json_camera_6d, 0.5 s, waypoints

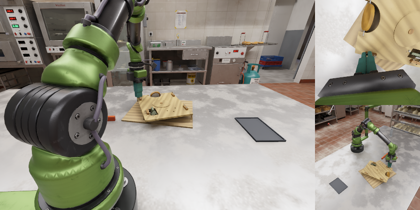R -93 -52 713, 2 90 43, 64 32 -70, 5. Camera 314, -1 -90 -43
{"arm": {"position": [-0.093, -0.052, 0.713], "rotation": [0.770, -0.282, 0.572, 0.638, 0.319, -0.701], "gripper": 0.005}}

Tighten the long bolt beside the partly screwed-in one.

{"arm": {"position": [-0.095, -0.053, 0.715], "rotation": [0.926, -0.171, 0.336, 0.376, 0.394, -0.839], "gripper": 0.007}}
